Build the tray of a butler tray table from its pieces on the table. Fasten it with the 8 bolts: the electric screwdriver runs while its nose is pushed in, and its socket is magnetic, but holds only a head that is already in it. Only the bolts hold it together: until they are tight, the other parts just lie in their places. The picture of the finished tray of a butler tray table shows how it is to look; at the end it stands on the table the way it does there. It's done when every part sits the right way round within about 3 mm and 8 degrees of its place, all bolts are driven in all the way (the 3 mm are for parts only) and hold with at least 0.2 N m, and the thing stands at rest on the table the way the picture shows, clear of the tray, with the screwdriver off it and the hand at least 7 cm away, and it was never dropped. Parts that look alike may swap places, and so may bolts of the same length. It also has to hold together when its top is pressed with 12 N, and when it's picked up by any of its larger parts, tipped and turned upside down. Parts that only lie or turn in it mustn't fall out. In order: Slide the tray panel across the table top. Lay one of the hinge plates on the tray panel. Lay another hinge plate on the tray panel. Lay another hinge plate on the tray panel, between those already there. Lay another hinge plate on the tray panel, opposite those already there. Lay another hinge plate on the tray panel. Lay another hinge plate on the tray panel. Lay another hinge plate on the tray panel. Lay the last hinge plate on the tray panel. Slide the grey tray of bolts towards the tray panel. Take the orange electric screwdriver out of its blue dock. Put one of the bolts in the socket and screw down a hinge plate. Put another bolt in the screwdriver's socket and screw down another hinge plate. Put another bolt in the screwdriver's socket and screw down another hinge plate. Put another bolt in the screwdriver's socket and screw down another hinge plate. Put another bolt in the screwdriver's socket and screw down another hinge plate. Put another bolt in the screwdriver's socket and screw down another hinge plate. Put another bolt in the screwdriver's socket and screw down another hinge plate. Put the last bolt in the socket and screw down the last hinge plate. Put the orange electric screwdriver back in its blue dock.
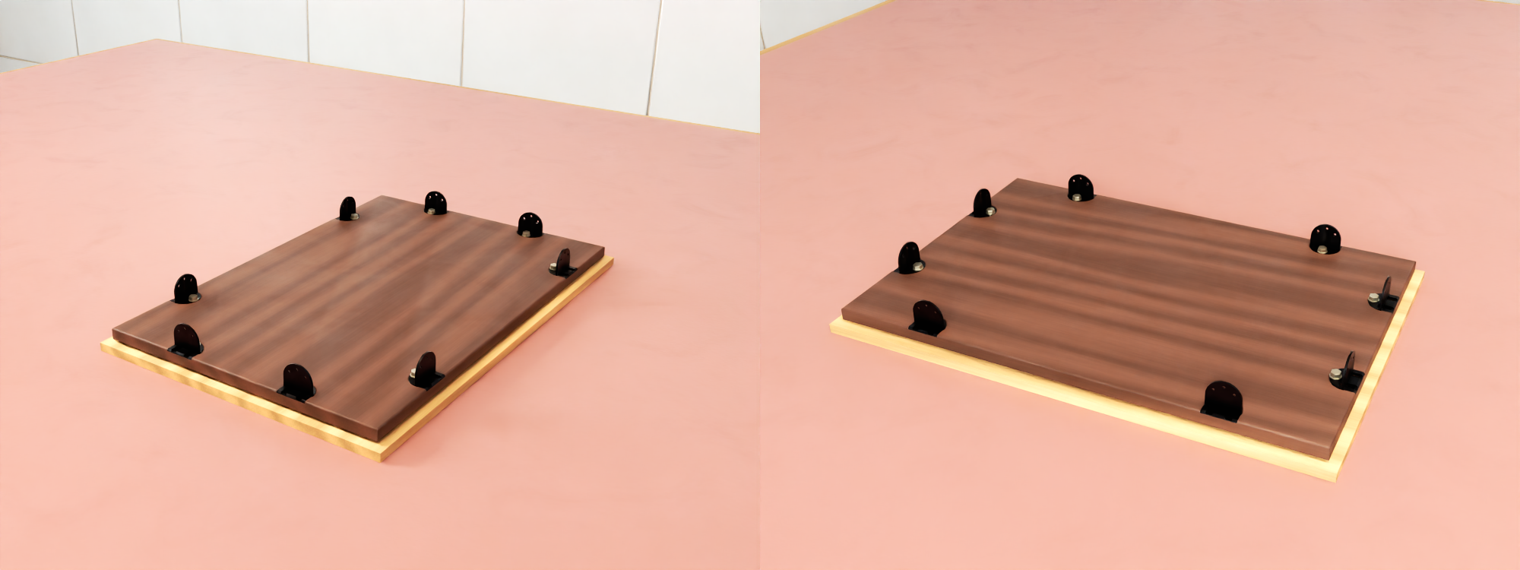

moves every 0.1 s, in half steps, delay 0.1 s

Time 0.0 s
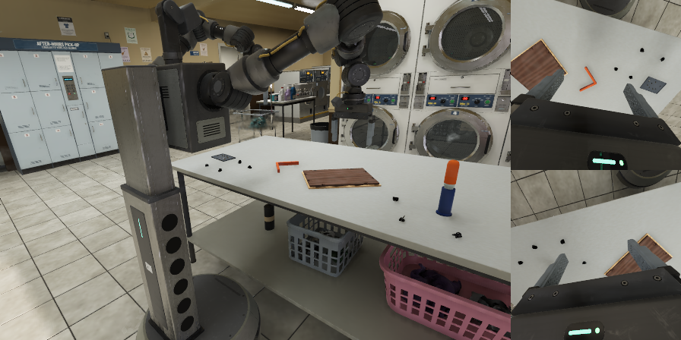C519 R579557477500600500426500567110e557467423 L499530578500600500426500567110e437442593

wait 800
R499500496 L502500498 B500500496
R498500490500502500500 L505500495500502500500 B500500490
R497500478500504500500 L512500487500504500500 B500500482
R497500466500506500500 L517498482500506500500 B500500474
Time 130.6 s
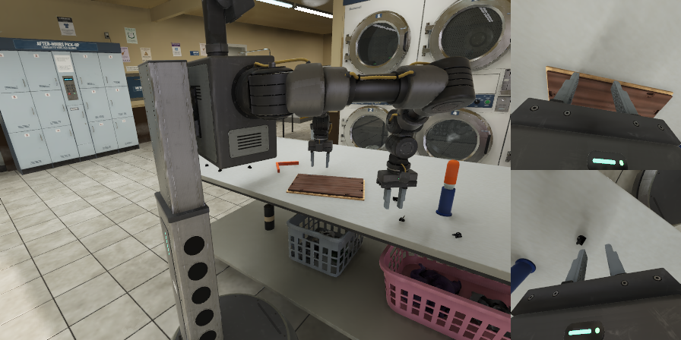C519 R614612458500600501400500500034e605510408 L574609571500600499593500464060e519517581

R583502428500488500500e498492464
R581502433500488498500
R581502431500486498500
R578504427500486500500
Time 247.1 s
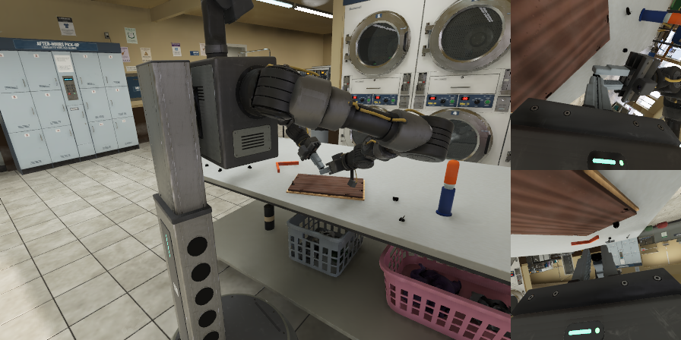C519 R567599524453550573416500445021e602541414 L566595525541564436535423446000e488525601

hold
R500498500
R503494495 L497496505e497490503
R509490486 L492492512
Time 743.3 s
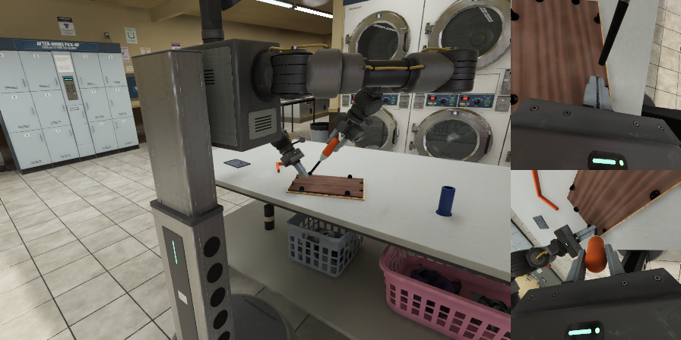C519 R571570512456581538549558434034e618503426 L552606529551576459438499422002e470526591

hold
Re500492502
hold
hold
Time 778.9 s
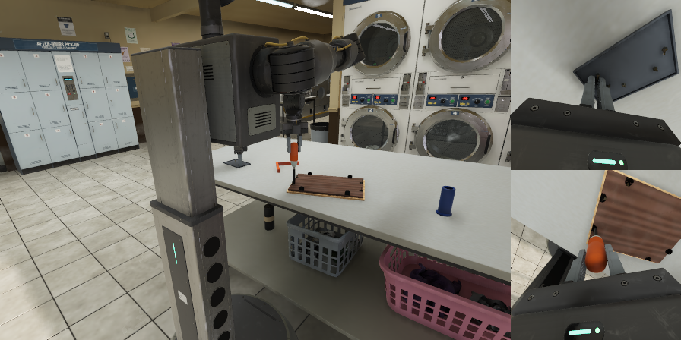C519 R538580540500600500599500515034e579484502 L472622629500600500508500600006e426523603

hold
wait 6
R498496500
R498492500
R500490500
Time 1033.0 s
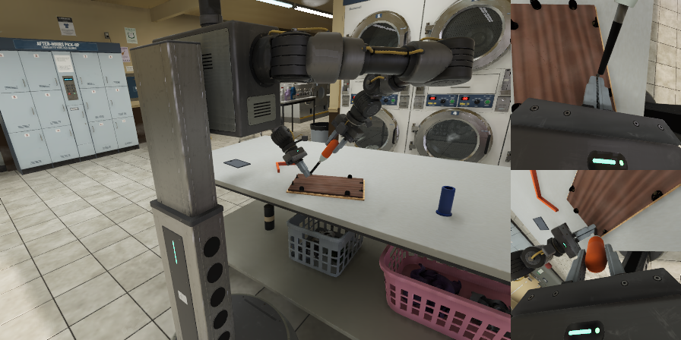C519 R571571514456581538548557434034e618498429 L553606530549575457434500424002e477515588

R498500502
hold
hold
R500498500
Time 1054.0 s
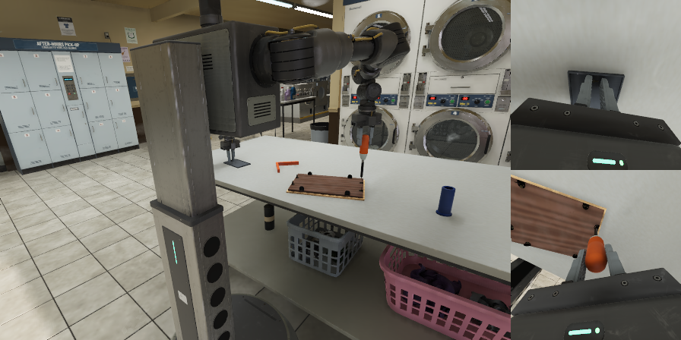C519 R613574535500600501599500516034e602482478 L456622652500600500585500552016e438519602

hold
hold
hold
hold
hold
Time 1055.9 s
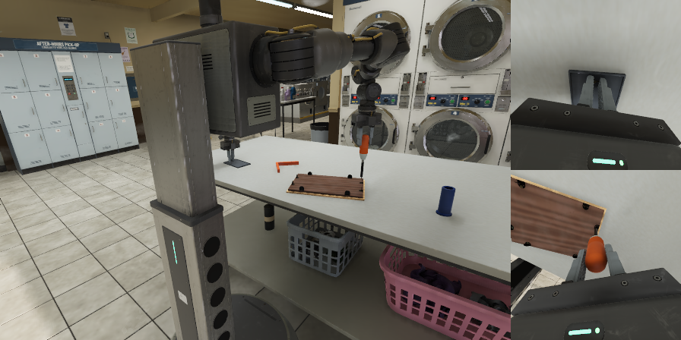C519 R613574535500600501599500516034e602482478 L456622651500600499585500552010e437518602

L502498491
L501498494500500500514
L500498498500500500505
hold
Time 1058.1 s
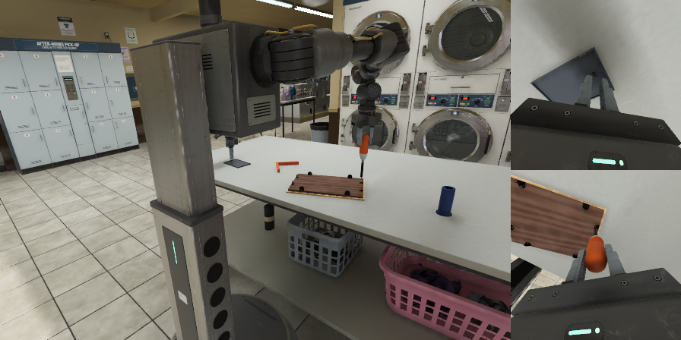C519 R613574535500600501599500516034e602482478 L458617651500600500491500600015e435519602

L500498502500444500500
L500500500500464500500
L500500502500484500500
hold
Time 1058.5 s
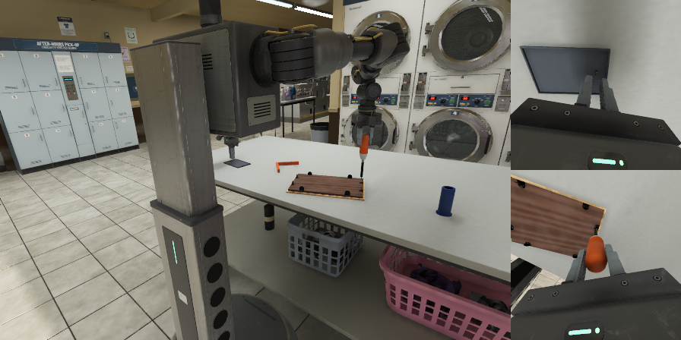C519 R613574535500600501599500516034e602482478 L458617652500600500450500587015e438521601

hold
L500498500500500500500
hold
hold
L500500498
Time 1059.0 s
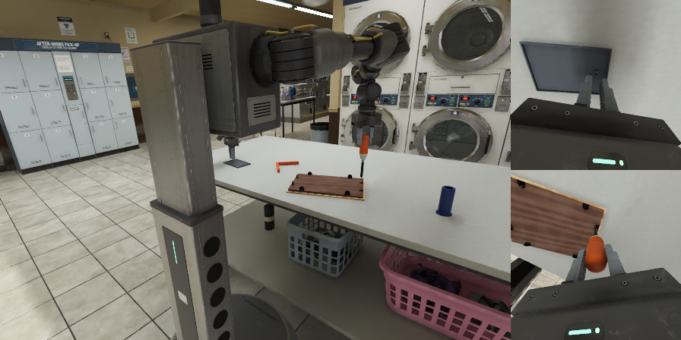C519 R613574535500600501599500516034e602482478 L459617652500600500448501585015e439521601

hold
hold
hold
hold
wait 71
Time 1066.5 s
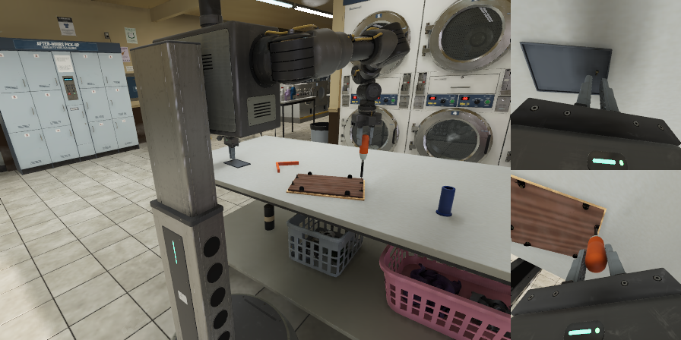C519 R613574535500600501599500516034e602482478 L459617652500600500448500585015e439521601

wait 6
L500500500500500500493
R496502501
R494506501 L500502500
R494512501498500500500 L498506498502498500500
R496514501 L498512498
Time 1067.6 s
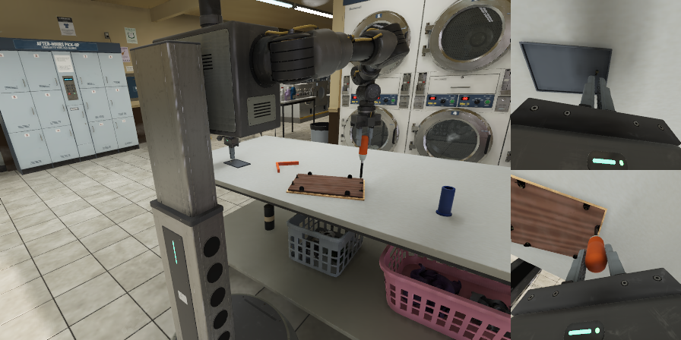C519 R612575535500600501599500516034e602482478 L459617652500600500448500585007e440521600

R498512500 L498512498
R500508500 L500512500e513504495
R503508497 L500510500
R502506498 L502508498
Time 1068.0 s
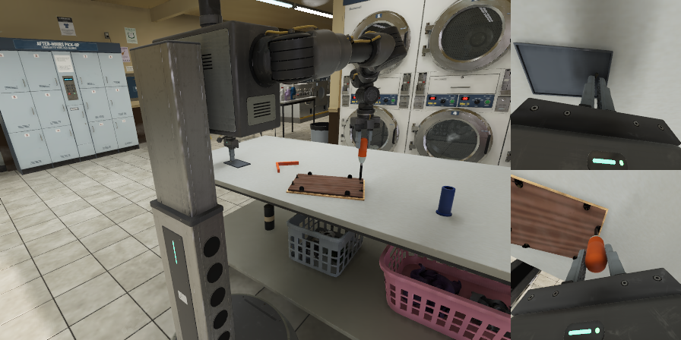C519 R612578535500600500599500516034e601484480 L458620652500600500447500585007e439522600

R500504498 L502506498
R498502500 L500504500
L498504500
R498500500 L500504500
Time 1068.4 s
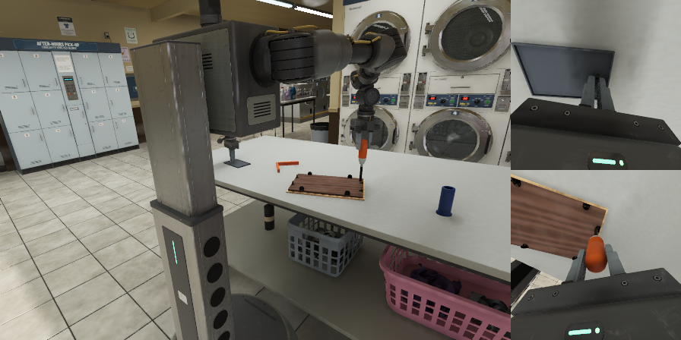C519 R612579535500600500599500516034e601485480 L459621652500600500447500585007e441523599

R498502500 L500502500
hold
hold
hold
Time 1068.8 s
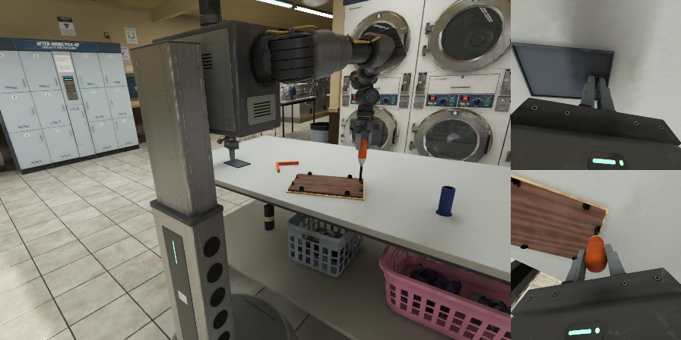C519 R612579535500600500599500516034e601485480 L459621652500600500447500585007e443524599

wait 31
R500500500
R500496500
R500494500
hold
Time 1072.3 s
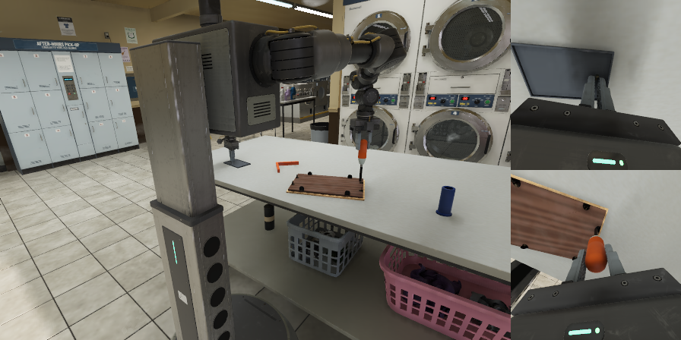C519 R612579535500600500599500516034e601485480 L458622652500600500447500585007e443524599

hold
R500498502
R500500502
R500502500
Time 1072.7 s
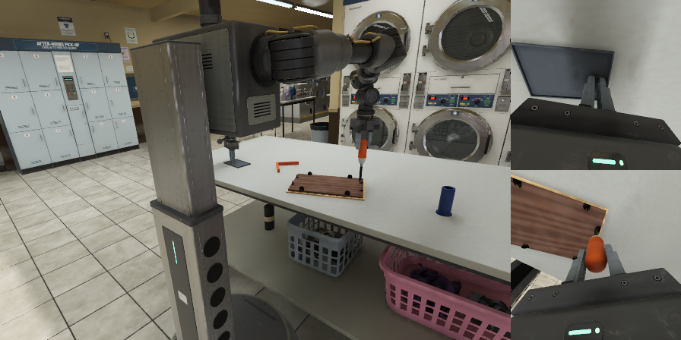C519 R612579535500600500599500516034e601485480 L459621652500600500447500585007e443524599

R500502498
R498502498
hold
hold
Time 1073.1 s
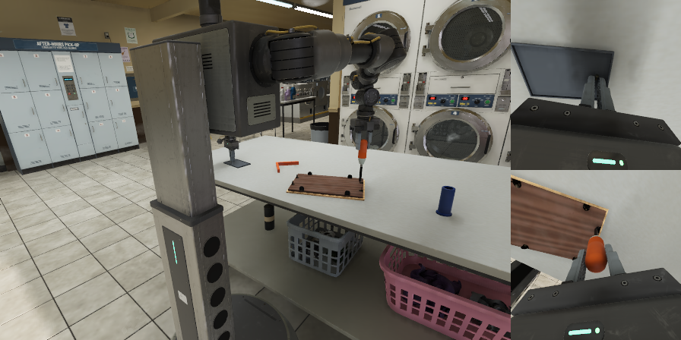C519 R612579535500600500599500516034e601485480 L458621652500600500447500585007e443524599

hold
hold
hold
hold
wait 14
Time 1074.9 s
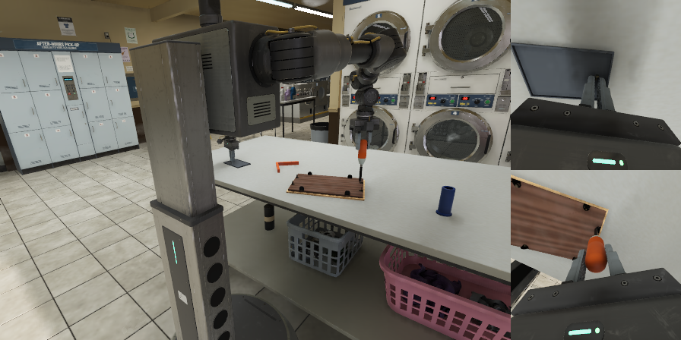C519 R612579535500600500599500516034e601485480 L458621652500600500447500585007e443524599

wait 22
R500498498
R500494498
R502494500
hold
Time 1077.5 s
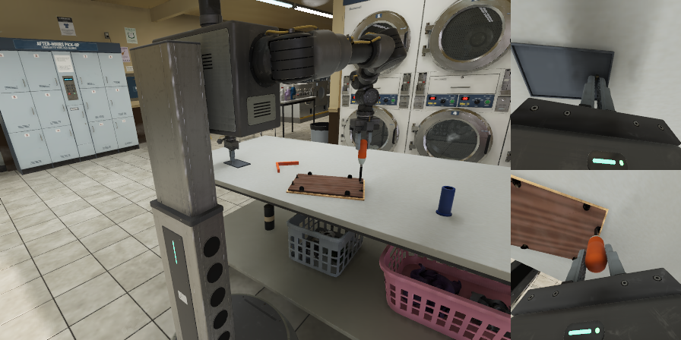C519 R612579535500600500599500516034e601485480 L459622652500600500447500585007e443524599

R500500500
hold
R500502500
R500502500
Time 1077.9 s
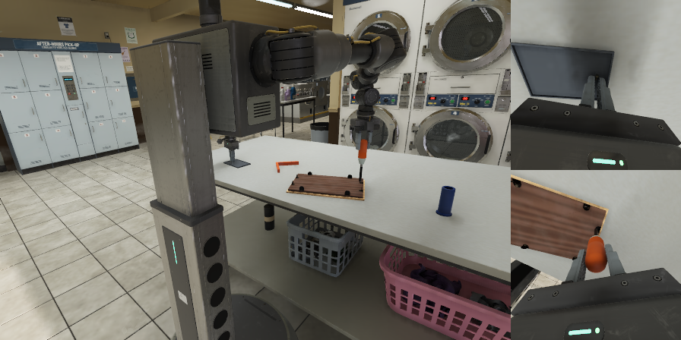C519 R612579535500600500599500516034e601485480 L459621652500600500447500585007e443524599

R500504500
hold
hold
hold
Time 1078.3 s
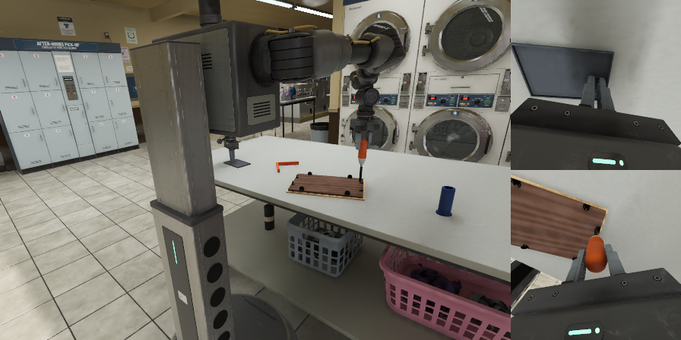C519 R612579535500600500599500516034e601486480 L458621652501600500447500585007e443524599

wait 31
R500502500
R500498502
R500496502
R500494502
hold
R498496498
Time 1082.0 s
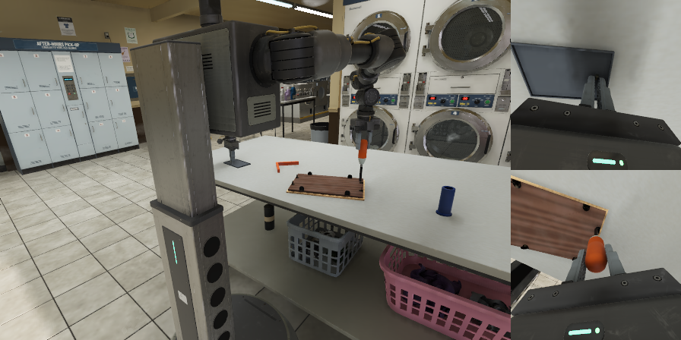C519 R612579536500600500599500516034e601485480 L459622652500600500447500585007e443524599

R498500498
R500502498
R500504498
R500502498
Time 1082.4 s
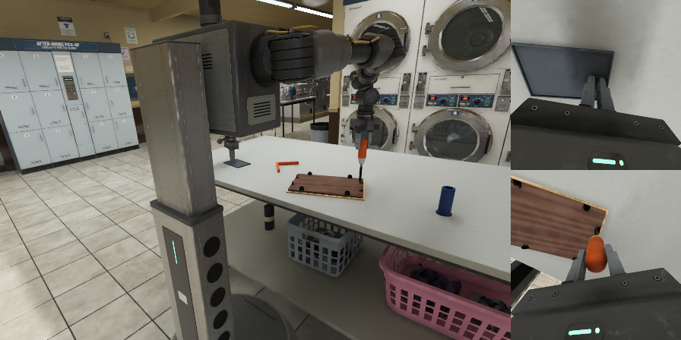C519 R612579536500600500599500516034e601485480 L459621652500600500447500585007e443524599

R500504498
hold
hold
hold
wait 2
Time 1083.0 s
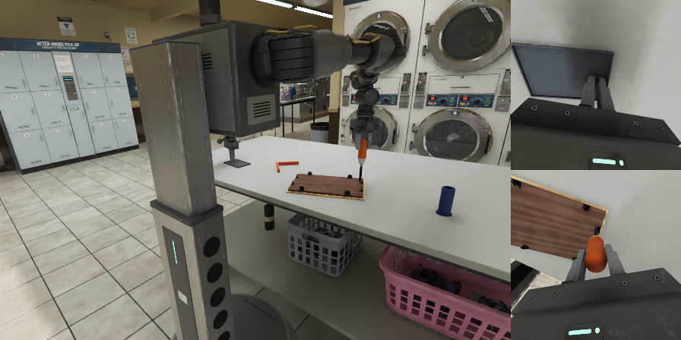C519 R612579536500600500599500516034e601486480 L458621652500600500447500585007e443524599

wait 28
R500500498
R500498498
R502496498
R502496500
hold
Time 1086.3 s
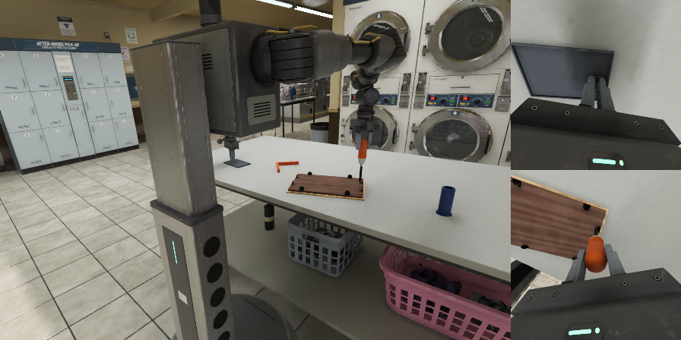C519 R612579535500600500599500516034e601485480 L459622652500600500447500585007e443524599

R498498500
R498500500
hold
R502500500
R502502500
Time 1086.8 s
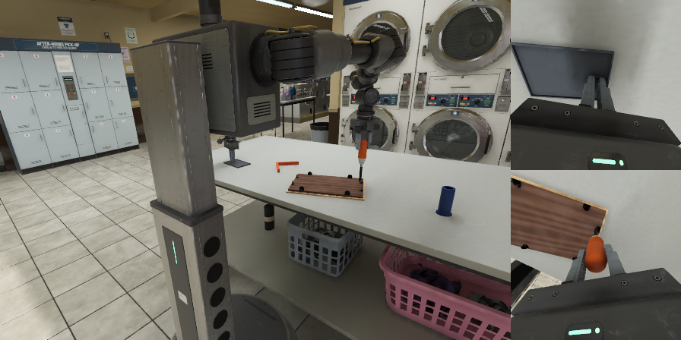C519 R612579535500600500599500516034e601485480 L459621652500600500447500585007e443524599

hold
hold
hold
hold
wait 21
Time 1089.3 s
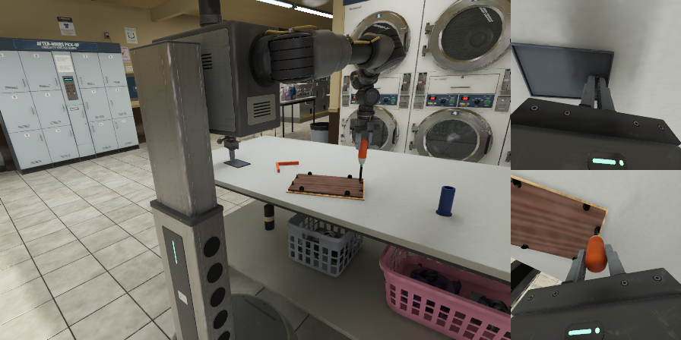C519 R612579535500600500599501516034e601486480 L458621652500600500447500585007e443524599

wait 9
R500500500
R500496500
R502494500
hold
hold
R498498500
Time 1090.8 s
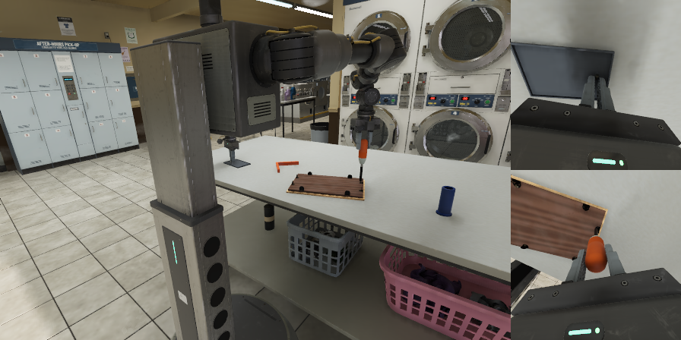C519 R612579535500600500599500516034e601485480 L459622652500600500447500585007e443524599

R498500500
R498502500
R500502500
R500502500
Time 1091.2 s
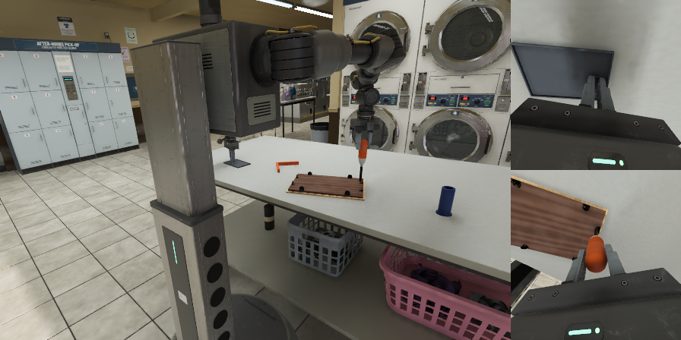C519 R612579536500600500599500516034e601485480 L459622652500600500447500585007e443524599

hold
hold
hold
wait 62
L500500500500500500493
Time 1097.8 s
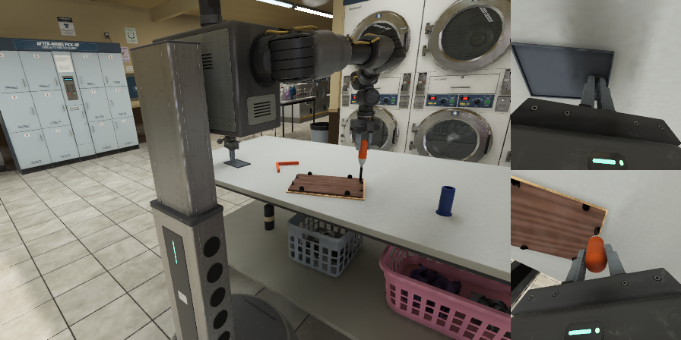C519 R612580536500600500599500516034e601486480 L459622652500600500447500585007e443524599

hold
hold
hold
R498500500
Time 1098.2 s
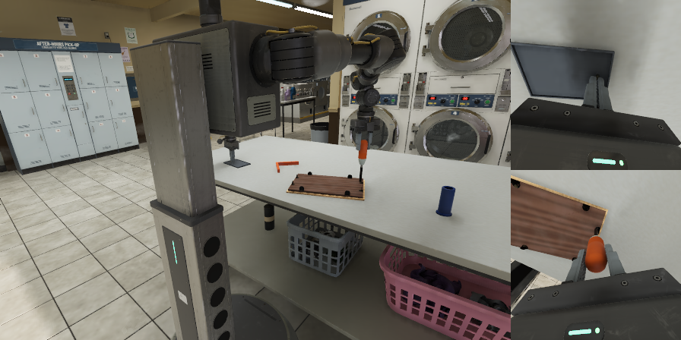C519 R612580536500600500599500516034e601486480 L459622652500600500447500585001e444524598

R498504498
R498506498 L500494498
R500508498 L500486498e487492505
R500512498 L502474498500502500500
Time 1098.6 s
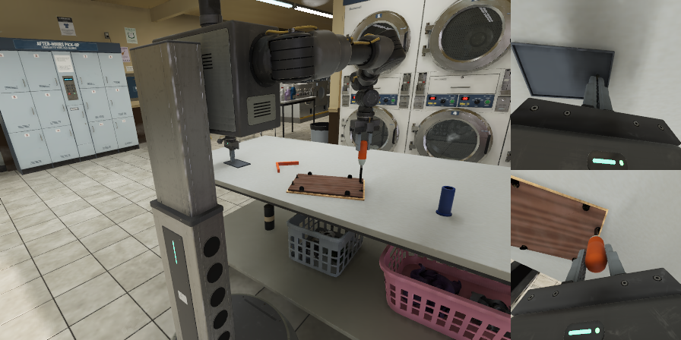C519 R612580536500600500599500516034e601486481 L459621652500600500447500585002e443524599

R498514498 L507462494498506500500
R500514498 L515456484498516498500
R500512500 L528456467497530495500
R500512500 L542468450496548493500
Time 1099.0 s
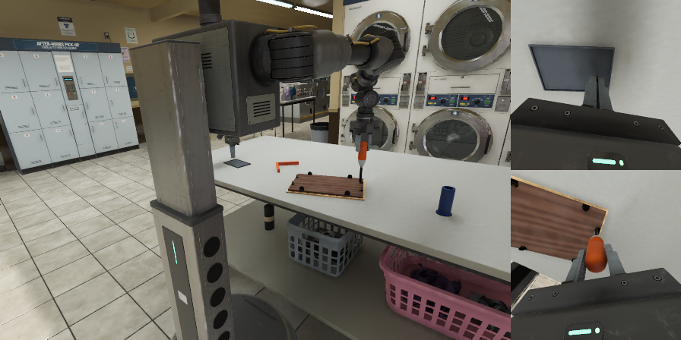C519 R612581536500600500599500516034e601487481 L460614649501600500454501589002e435519601

L558486438494564491500
L569500425493576487500
L572506417495582485500
R500512500 L573506412497584484500
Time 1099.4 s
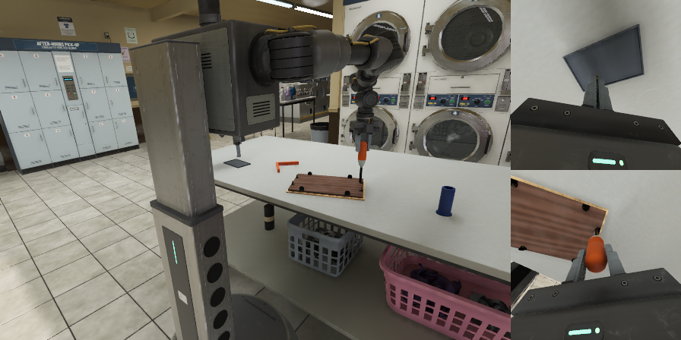C519 R612581536500600500599500516034e601487481 L472611636507600495498505600002e427517603

L574504416498584482500
L576500416500584482500
L572500419502582479500
L572500417503584479500
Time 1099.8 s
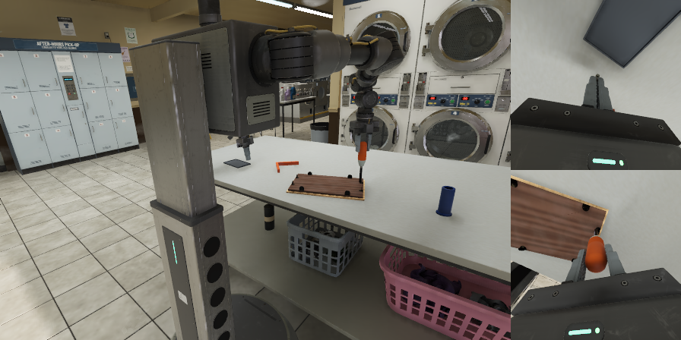C519 R612582536500600499599500516034e600487481 L486611619514598489555502584002e427518602

L572504417503582477500
L571506415505580476500
L567506415507580476500
L568502417510580473500
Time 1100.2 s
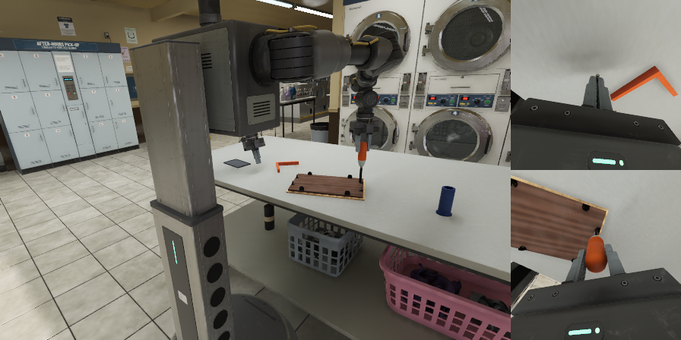C519 R612582536500600499599500516034e600487481 L501612602521596482591488540002e431520602

L572498419512580471500
L574498418512578471500
L576500416514580470500
L573502414515578468500
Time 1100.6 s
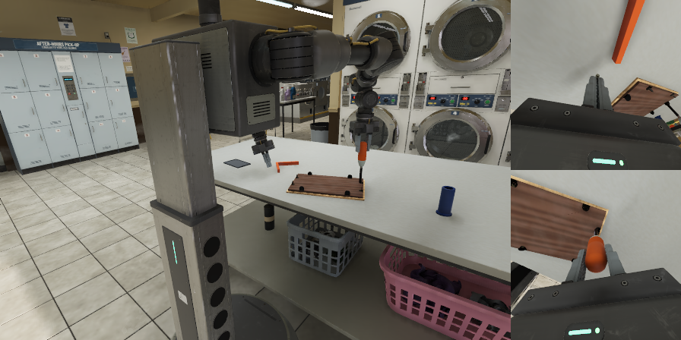C519 R612582536500600499599500516034e600487481 L515612585528593476593468485002e438522600

L569502413517578467500
L565500416517576466500
L570500419519576465500
L573502420520574463500e559504481
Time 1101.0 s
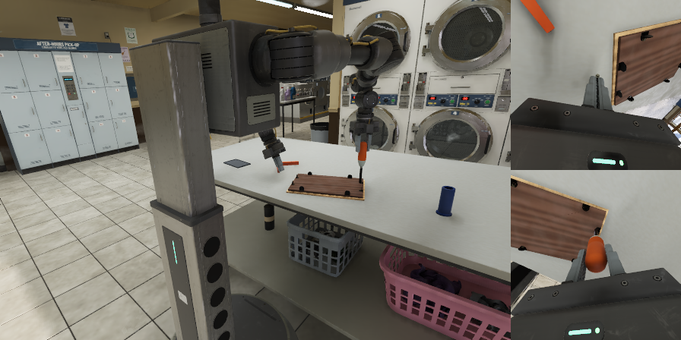C519 R612582536500600500599500516034e600487481 L529612567534589470562454436002e448524597

L576502418522572462500
L574500418524572460500
L572498417524570460500
L572500417526570459500
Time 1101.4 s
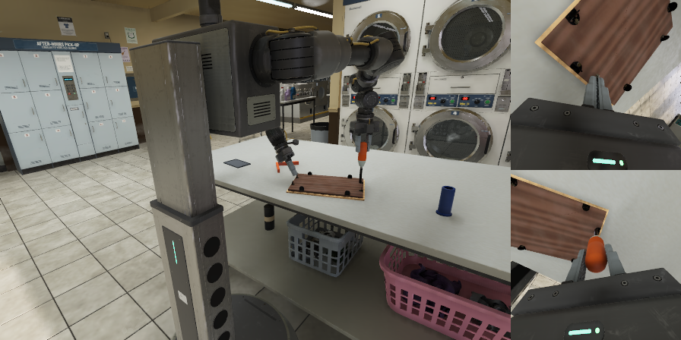C519 R612582536500600500599500517034e601487481 L544612551541584464508458410002e461525592

L570502417527568457500
L568502419527566457500
L563502425528560459500
L554508437523550466500
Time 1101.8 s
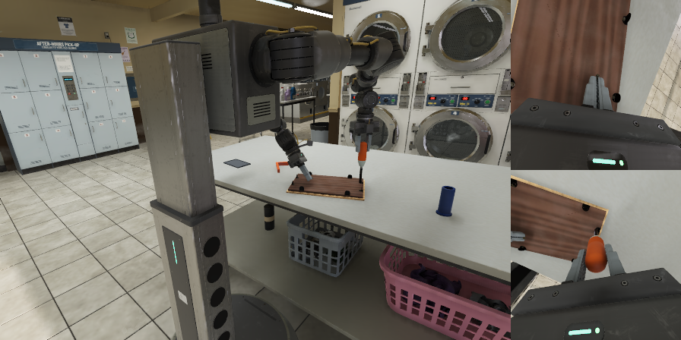C519 R612582536500600500599500516034e600487481 L558612534546579459456480413002e474527585

L539518454519536473500
L525524472511522483500
L511524485506510490500
L503520495
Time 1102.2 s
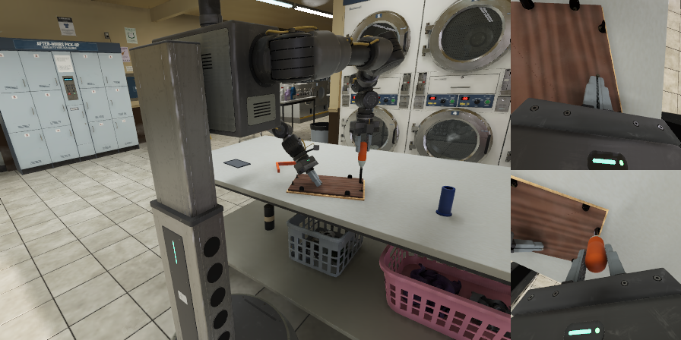C519 R612582536500600500599500516034e600487481 L565616525549575457434500424002e482530576

L500512498500500500500
L500510500
hold
hold
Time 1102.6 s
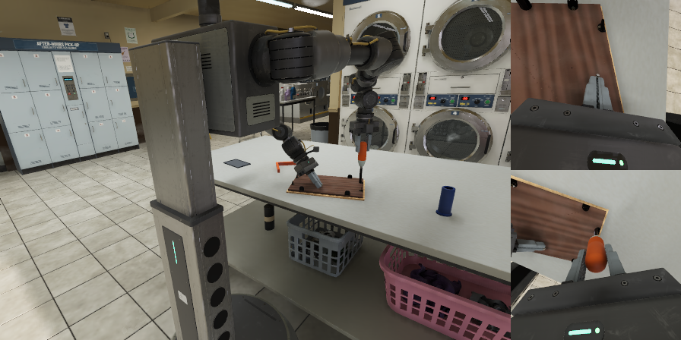C519 R612582536501600500599499516034e600487481 L565617525550575457434500425002e482531576

hold
hold
hold
hold
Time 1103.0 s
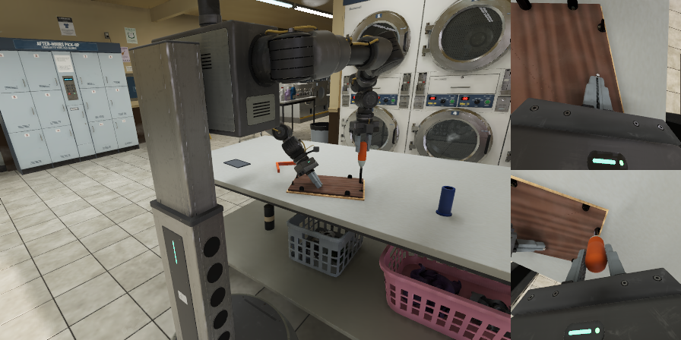C519 R612582536501600500599499516034e600487481 L565617525550575457434500425002e482530576

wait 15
R500508500
R500500500
R500488498
R500470498
R497446497501504504500
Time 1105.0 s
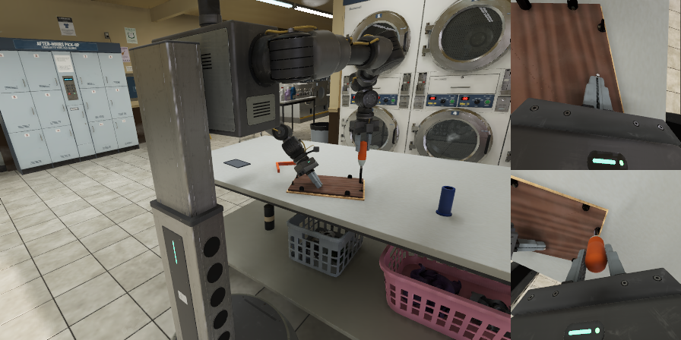C519 R612581536501600500599499516034e601487481 L565617525550575456434500425002e482530576

R488434492503510505500
R476436483506518509500
R463450471510530516500
R450462460513542522500
